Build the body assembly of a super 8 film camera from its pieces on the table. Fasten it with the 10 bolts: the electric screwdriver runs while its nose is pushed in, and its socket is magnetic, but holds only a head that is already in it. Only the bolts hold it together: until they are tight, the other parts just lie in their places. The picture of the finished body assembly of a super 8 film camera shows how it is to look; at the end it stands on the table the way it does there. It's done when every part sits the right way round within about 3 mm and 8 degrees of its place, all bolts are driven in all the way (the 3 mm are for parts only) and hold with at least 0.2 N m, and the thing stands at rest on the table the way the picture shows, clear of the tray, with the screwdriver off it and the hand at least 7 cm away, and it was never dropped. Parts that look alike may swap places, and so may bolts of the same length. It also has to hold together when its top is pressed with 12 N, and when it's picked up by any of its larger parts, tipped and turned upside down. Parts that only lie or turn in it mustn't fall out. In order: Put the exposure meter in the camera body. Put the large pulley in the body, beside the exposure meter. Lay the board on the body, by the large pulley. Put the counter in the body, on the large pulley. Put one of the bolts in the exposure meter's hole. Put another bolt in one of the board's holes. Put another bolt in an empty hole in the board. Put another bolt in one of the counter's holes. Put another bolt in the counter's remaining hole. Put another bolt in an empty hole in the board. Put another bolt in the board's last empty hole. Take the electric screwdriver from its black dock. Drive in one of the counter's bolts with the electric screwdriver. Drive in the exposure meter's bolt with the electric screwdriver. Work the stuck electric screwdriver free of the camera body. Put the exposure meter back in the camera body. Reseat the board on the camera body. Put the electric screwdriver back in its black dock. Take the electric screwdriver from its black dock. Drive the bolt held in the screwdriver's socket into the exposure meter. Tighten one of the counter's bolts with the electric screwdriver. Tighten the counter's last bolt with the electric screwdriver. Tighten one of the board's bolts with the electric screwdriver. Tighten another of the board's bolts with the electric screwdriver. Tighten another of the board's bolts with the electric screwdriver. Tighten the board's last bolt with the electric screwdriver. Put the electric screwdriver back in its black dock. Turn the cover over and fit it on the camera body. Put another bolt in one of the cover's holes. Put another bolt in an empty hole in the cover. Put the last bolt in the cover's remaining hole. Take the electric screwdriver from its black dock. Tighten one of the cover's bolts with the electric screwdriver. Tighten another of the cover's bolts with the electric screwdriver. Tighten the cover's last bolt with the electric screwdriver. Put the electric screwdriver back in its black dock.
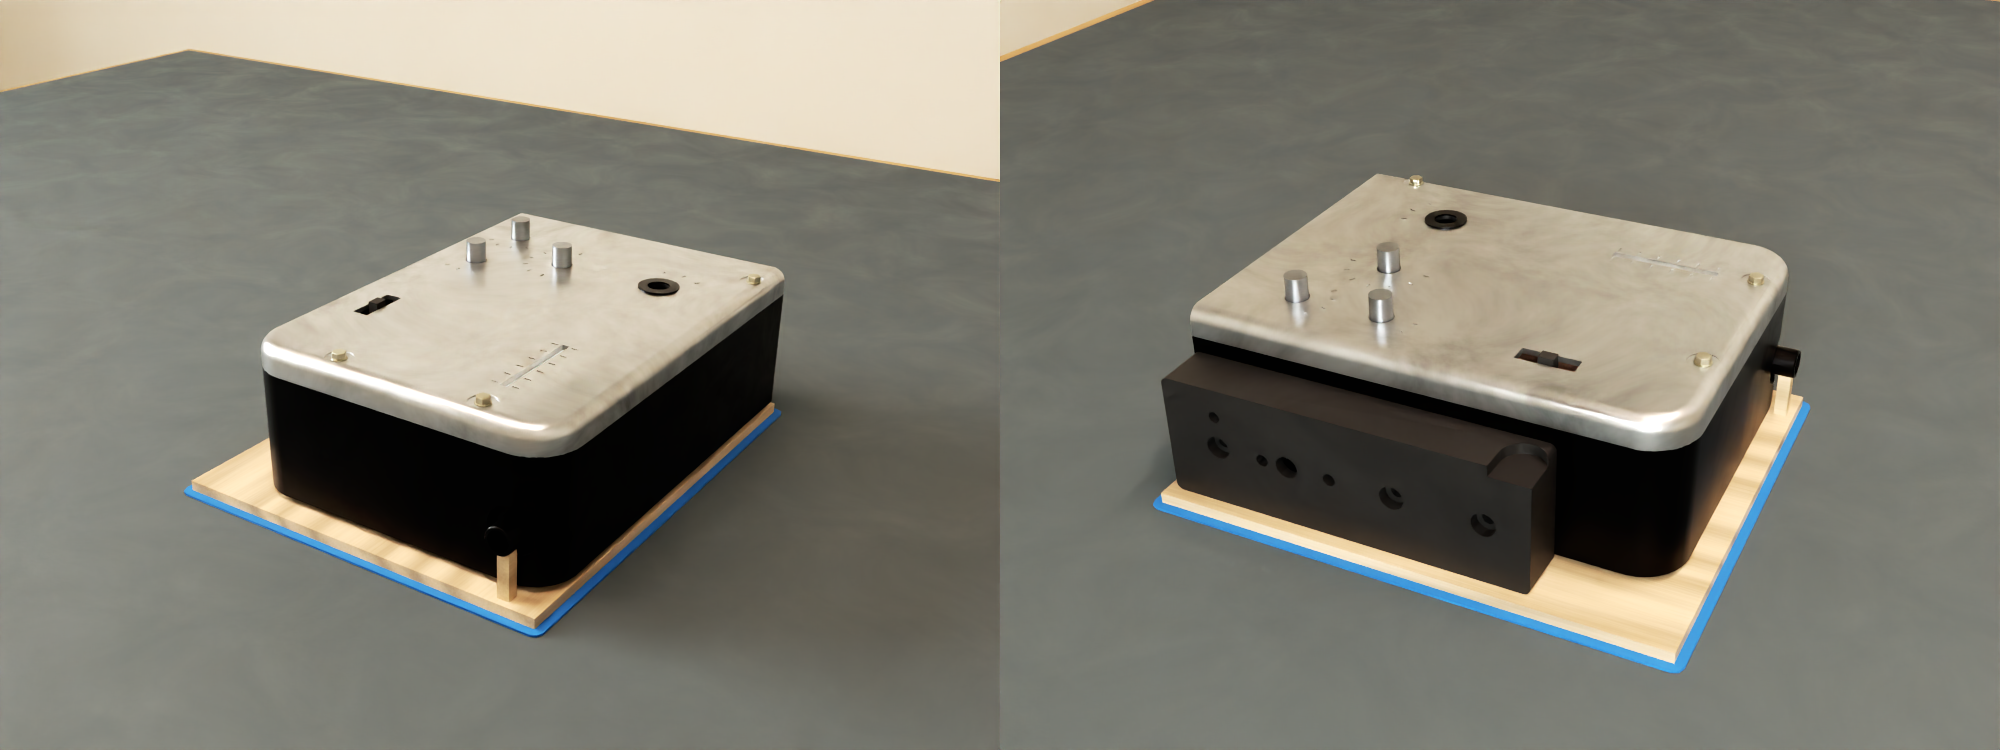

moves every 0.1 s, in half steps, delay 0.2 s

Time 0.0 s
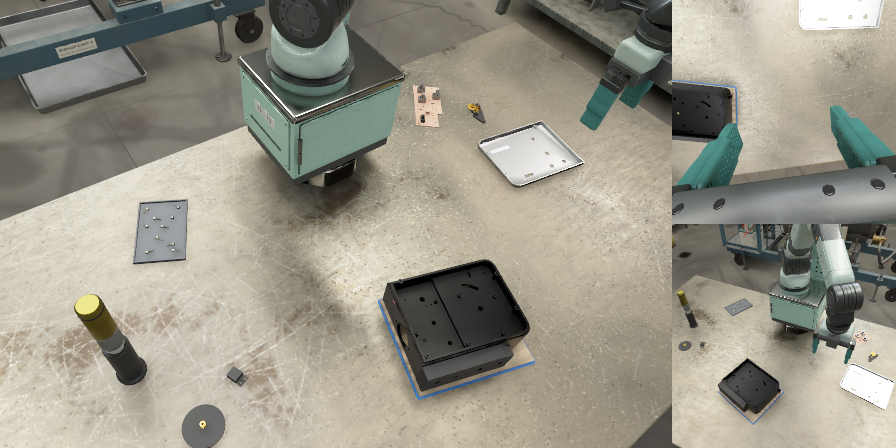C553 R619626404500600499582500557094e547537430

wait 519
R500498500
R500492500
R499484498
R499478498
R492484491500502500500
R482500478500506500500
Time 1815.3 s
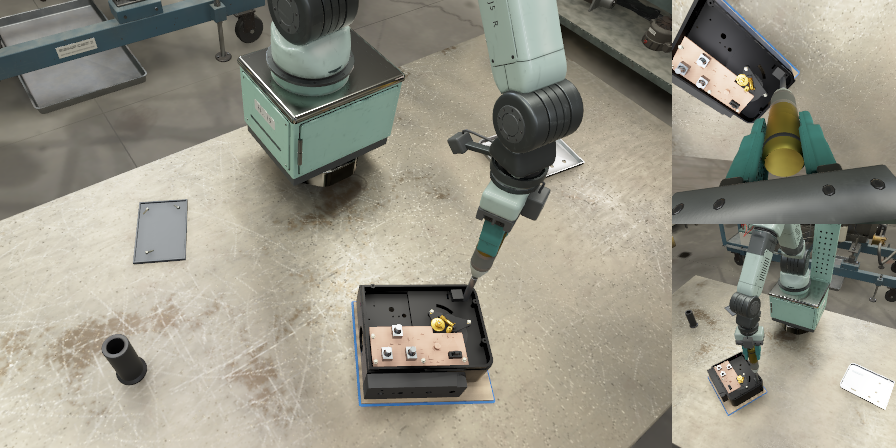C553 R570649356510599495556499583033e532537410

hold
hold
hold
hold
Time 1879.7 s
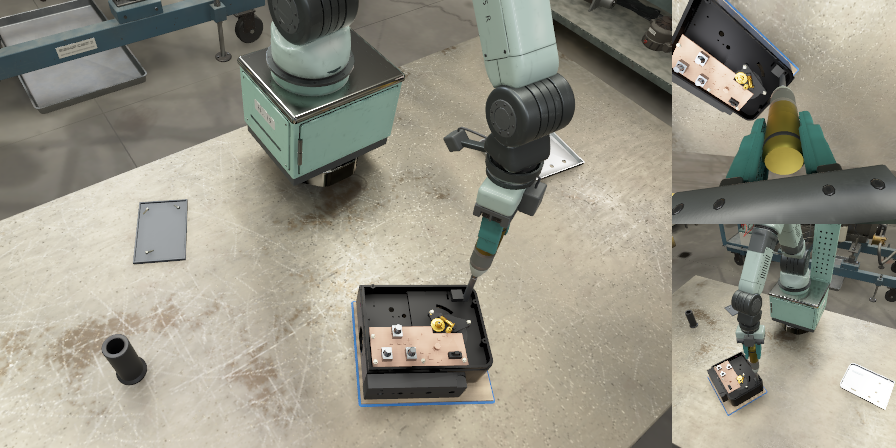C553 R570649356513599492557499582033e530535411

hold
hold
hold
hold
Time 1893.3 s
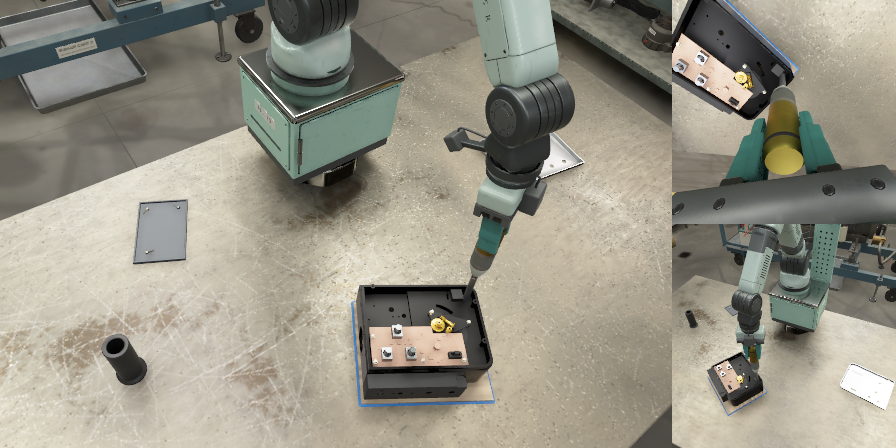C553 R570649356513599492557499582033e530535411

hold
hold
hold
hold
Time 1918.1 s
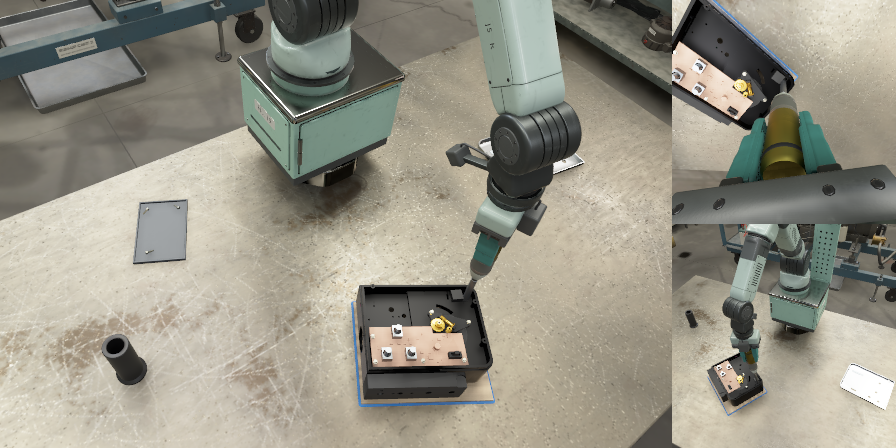C553 R569652354510599502557493582033e532540405

R502502499
R501502497506500501500
R498502497
R493504497505500497500
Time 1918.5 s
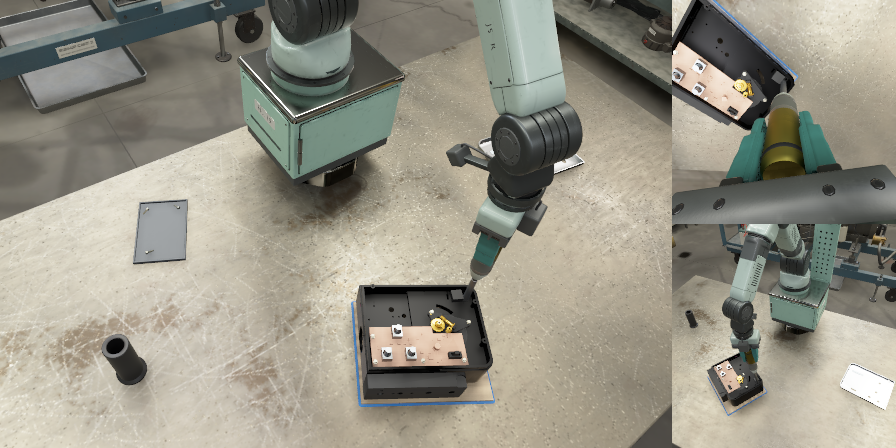C553 R569652354510599502557492582033e532540405

R491502496504500495500
hold
R502502499504500502500
R506502499501500506500
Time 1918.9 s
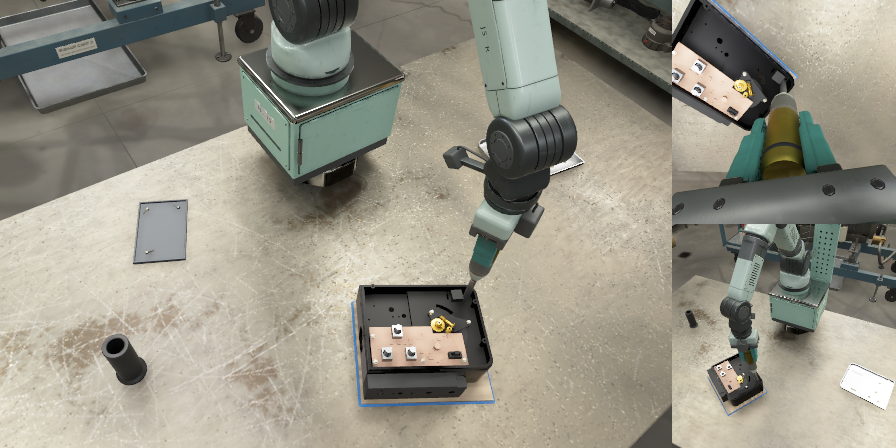C553 R568652353512599503557491582033e531540404

R509500499503500508500
R509500499503500508500
R507502500503500508500
R504502500
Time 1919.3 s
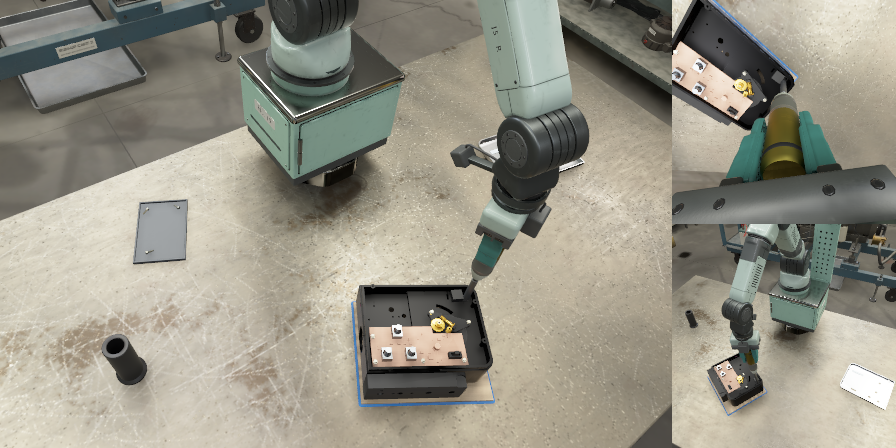C553 R570652353508600503558493581033e533540405

R497502499503500501500
R492502498502500496500
R489502497503500493500
R489502497503498493500
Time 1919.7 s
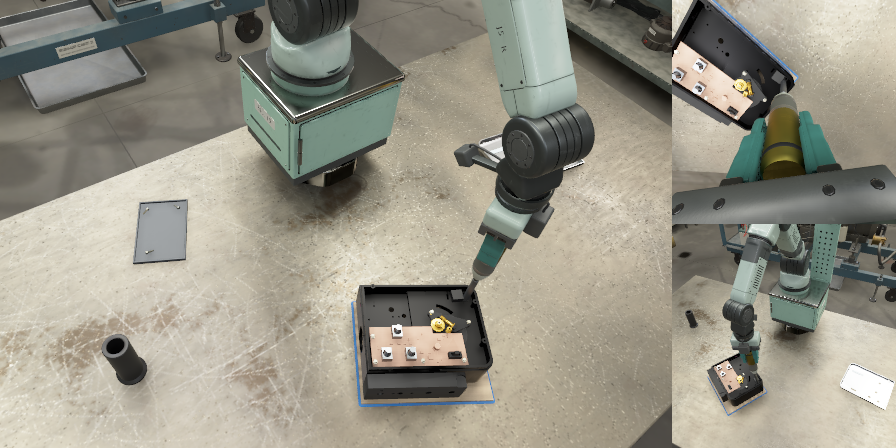C553 R570652353508600503558493581033e534541405

R491502496504498495500
R493502497
R499502498503502501500
R507502500501502506500
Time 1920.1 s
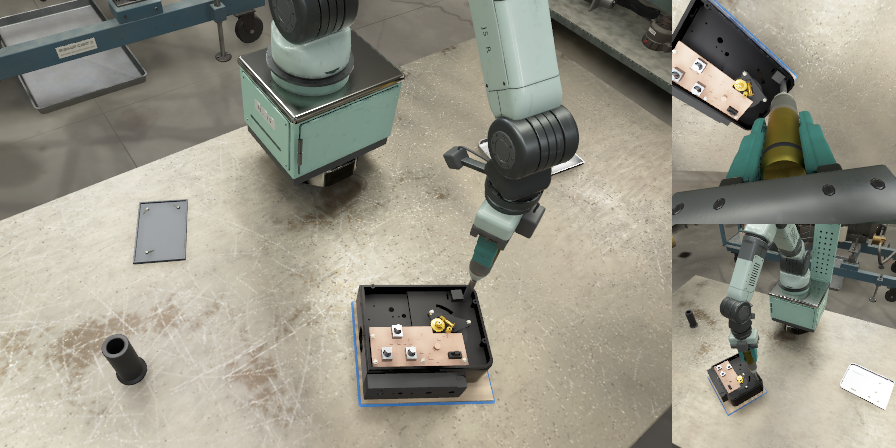C553 R568652353512599504556490582033e531540404

R511500498501500509500
R510500501502500511500
R506502499503500508500
R504502500
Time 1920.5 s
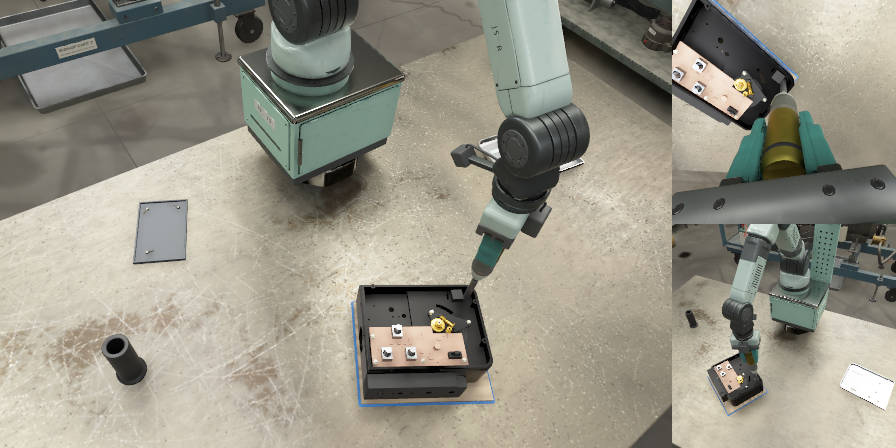C553 R570652353508600503557493582033e533540405

R497502499503500501500
R492502498502500496500
R489502497503500493500
R489502497504498495500
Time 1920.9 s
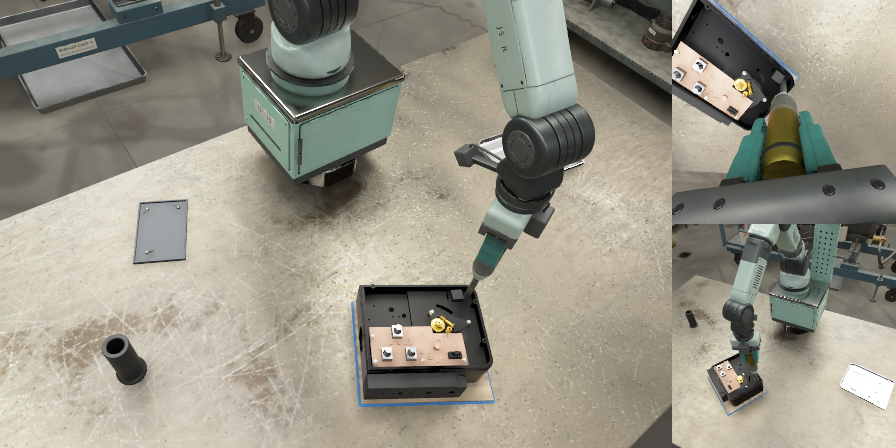C553 R570652353508600503558493581033e534541405

R492502498504498495500
R492502498
R499502498504500502500
R506502499501502506500
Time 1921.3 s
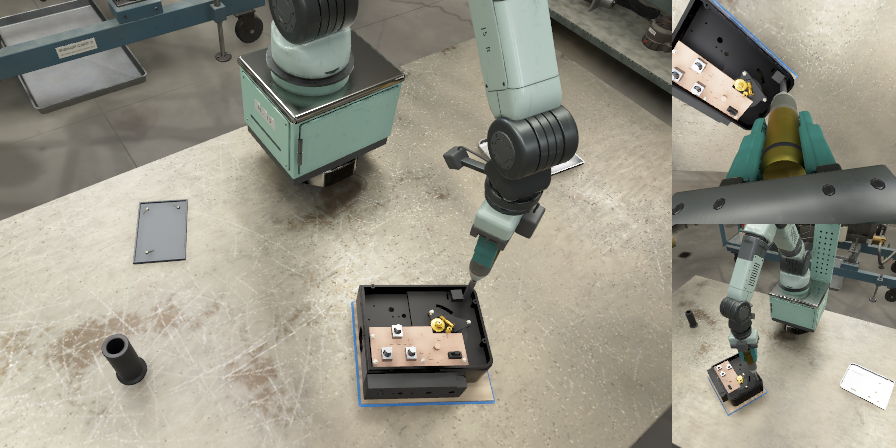C553 R569652353512599503557490582033e531540404

R510502501501502509500
R510500501502500511500
R507500500
hold
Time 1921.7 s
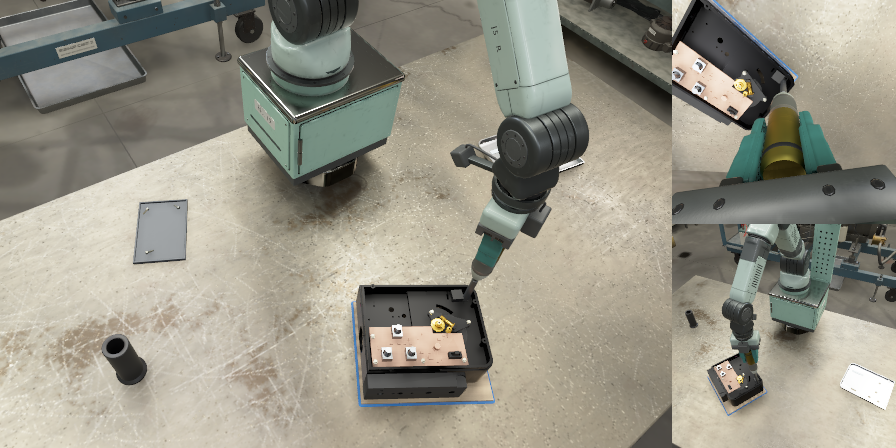C553 R570652353509600503558493581033e533540405

R497502499503500501500
R492502498503500498500
R489502497504500495500
R487502498503500493500
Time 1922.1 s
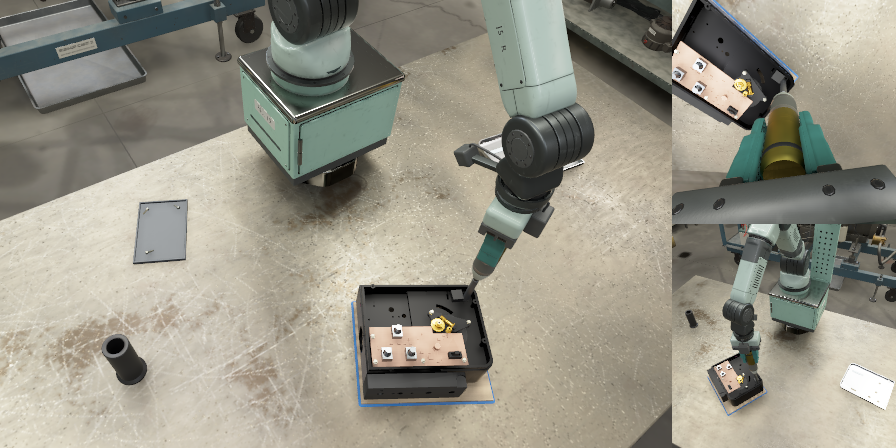C553 R570652353509600503558492581033e533540405

R490502499504500495500
R494502499
R499502498504500502500
R506502499503500505500
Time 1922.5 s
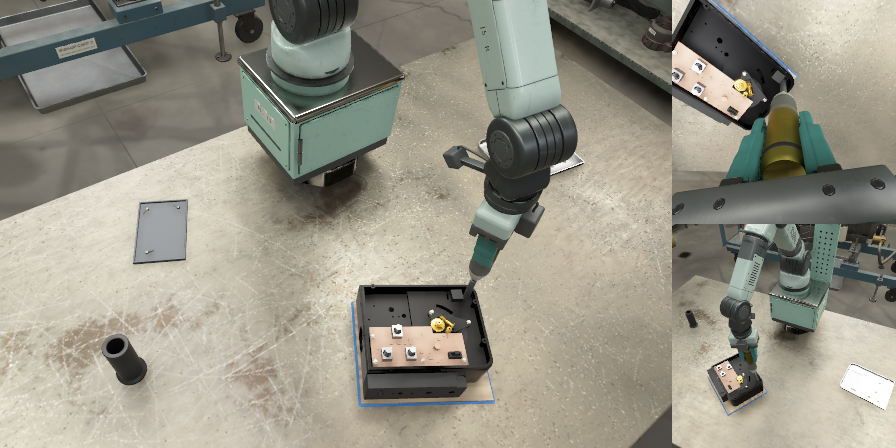C553 R568652353512599503557490582033e531540404

R510502501501500509500
R510500501502498511500
R506500499503500508500
R502502499
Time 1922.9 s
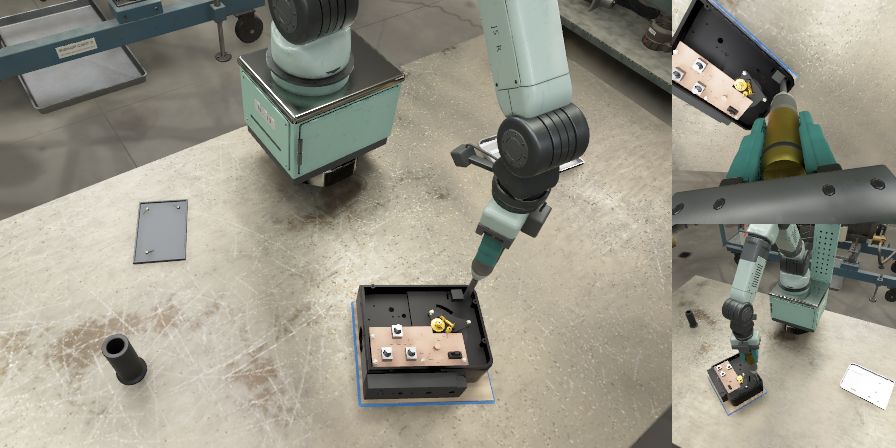C553 R570652353508600503557493582033e534541405

R497502499503500501500
R492502498502498496500
R489504497501498494500
R489504497504500495500
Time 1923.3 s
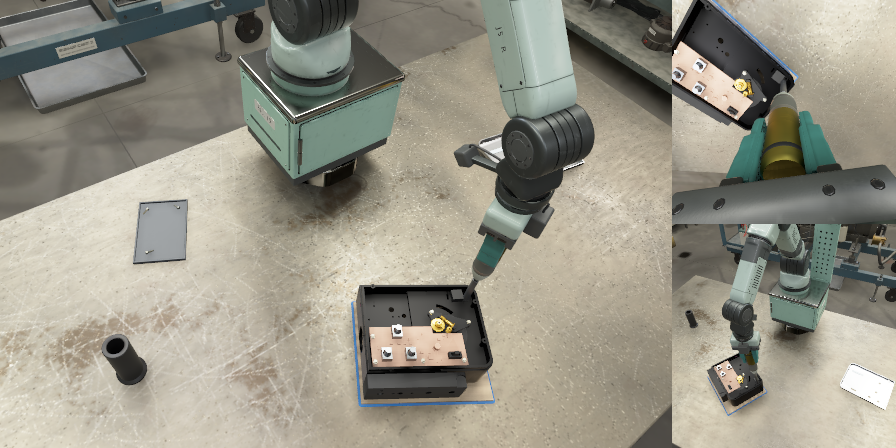C553 R570652353508600503557493582033e534541405

R492502498504500495500
R493502500
R500502500502500503500
R506502499503500508500
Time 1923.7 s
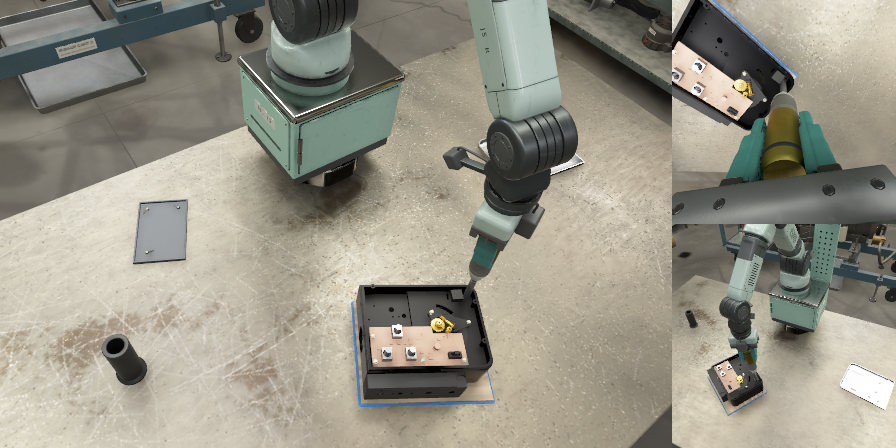C553 R568652353512599503557490582033e531540404

R509502499503500508500
R510502501501500509500
R507502500501500509500
R504502500
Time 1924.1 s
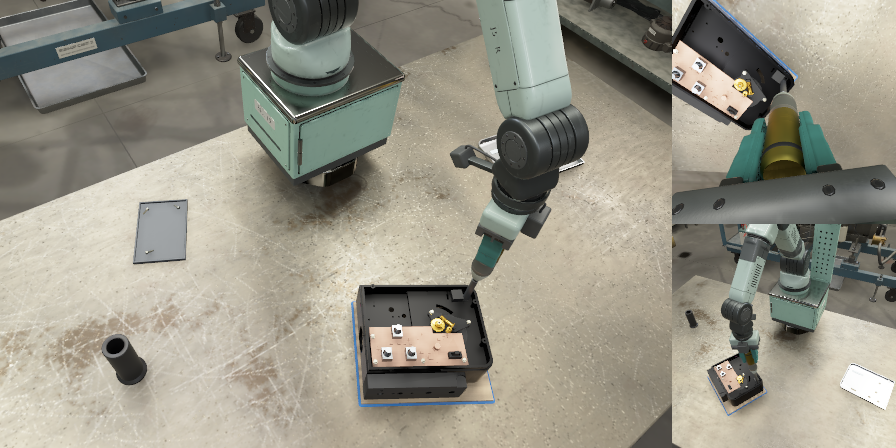C553 R570652353509600503557492582033e533540404

R497502499503500501500
R492502498502500496500
R489504497503500493500
R489504497504500495500
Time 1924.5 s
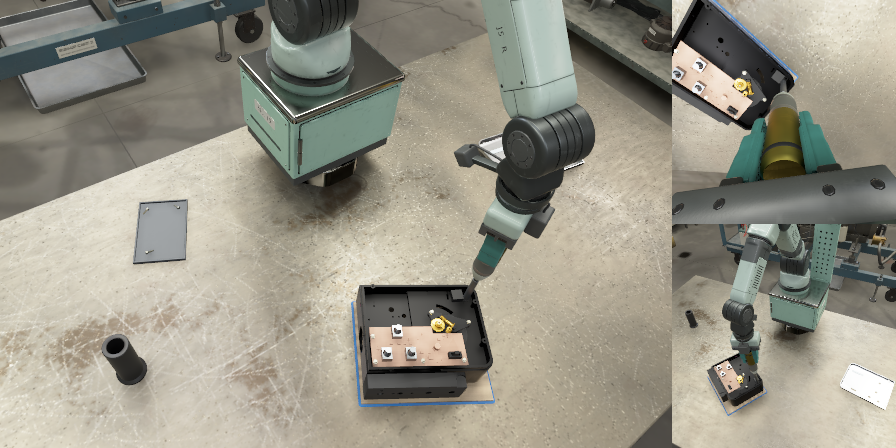C553 R570652353508600503557493582033e534541405

R492502498502500496500
R493502500
R500502500503500501500
R506502499501500506500
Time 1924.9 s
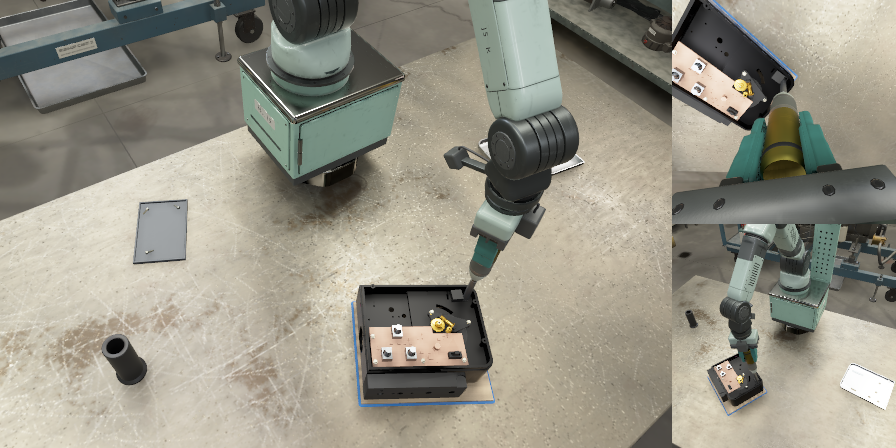C553 R568652353512599503557490582032e531540404

R510502501501500509500
R510502501501500509500
R507502500503500508500
R504502500501500506500
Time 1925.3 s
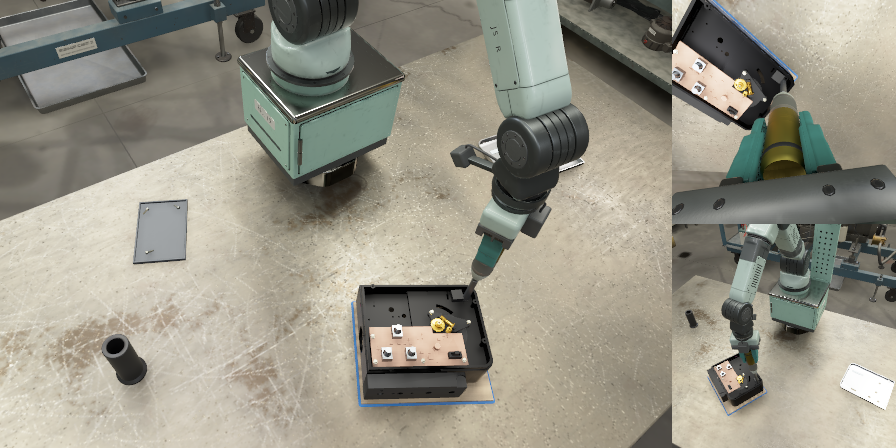C553 R570652353508600503558493581033e534541405

R497502499501498502500
R492502498502498496500
R492502498
hold
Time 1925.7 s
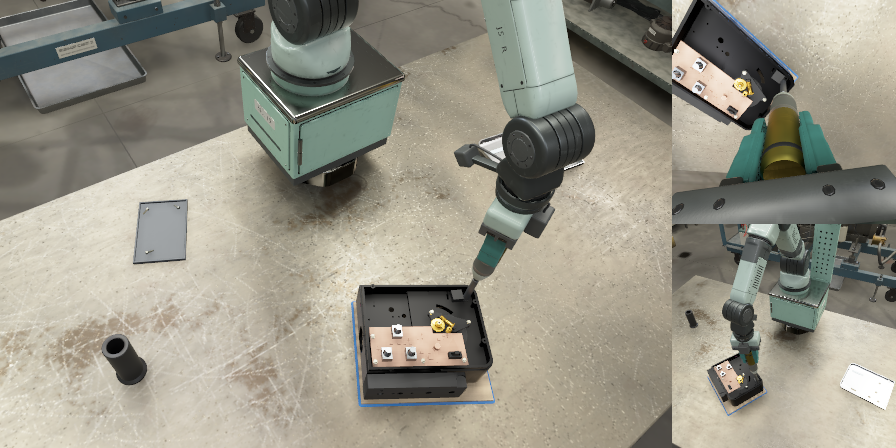C553 R570652353509600503557492582033e533540404

hold
hold
hold
hold
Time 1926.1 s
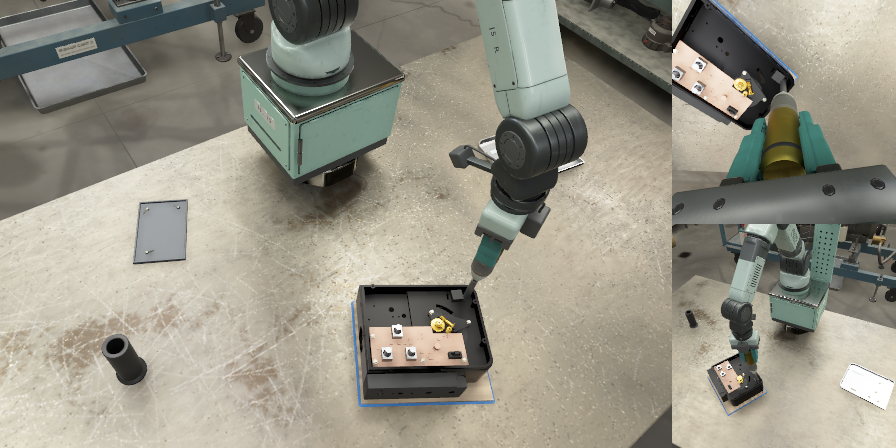C553 R570652353510599503557492582033e532540404

hold
hold
hold
hold
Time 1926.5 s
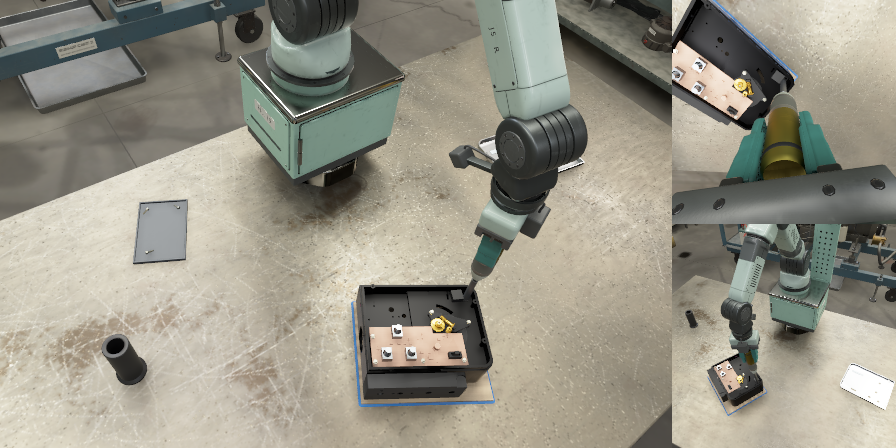C553 R570652353510599503557492582033e532540404

hold
hold
hold
hold
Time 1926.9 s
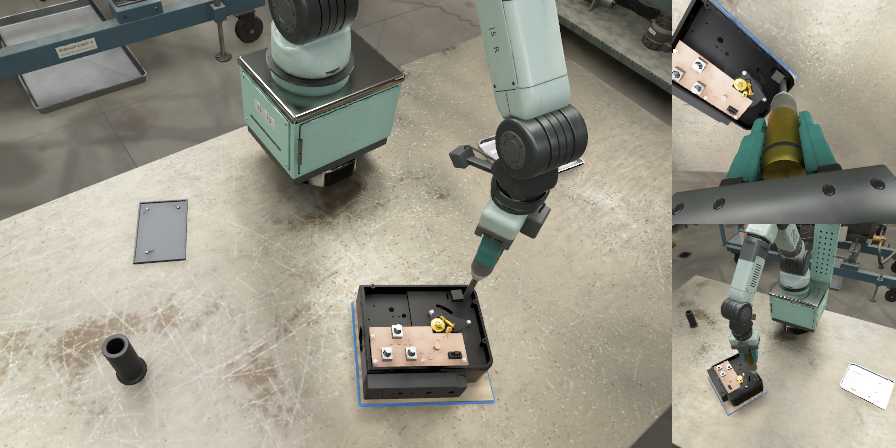C553 R570652353510599503557492582033e532540404

hold
hold
hold
hold
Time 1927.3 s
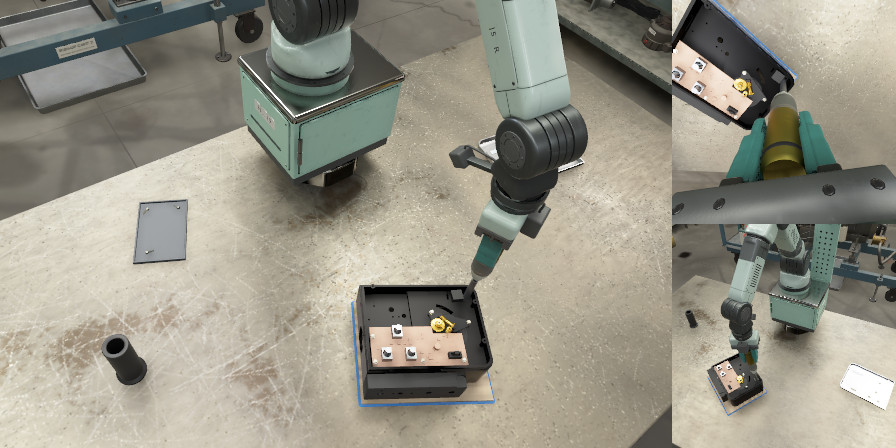C553 R570652353510599503557492582033e532540404

hold
hold
hold
hold
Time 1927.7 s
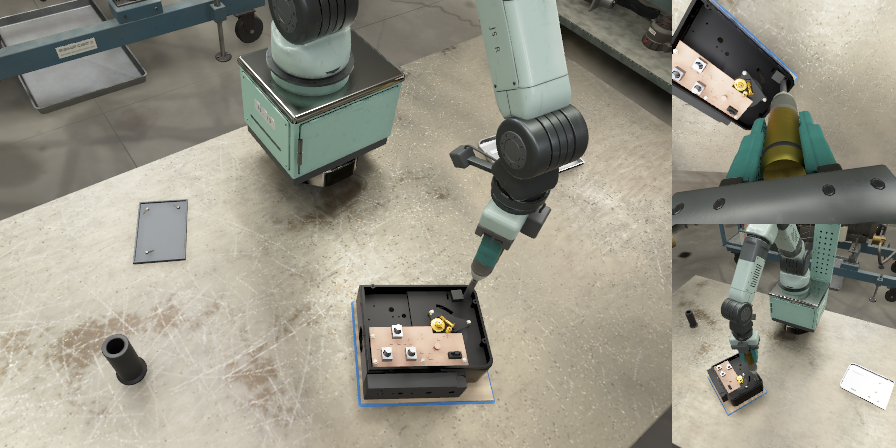C553 R570652353510599503557492582033e532540404

hold
hold
hold
hold
